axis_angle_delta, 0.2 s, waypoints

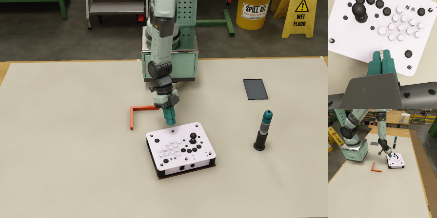R 421 -7 121, 43 18 -88, 68 -70 19, 6. Camera 1419 -57 1168, -71 2 -70, 2 100 0

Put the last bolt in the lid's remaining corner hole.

position: 0.6 -4.3 -0.4; rotation: 0.27 0.22 -0.94 16.9; gripper: 0.0
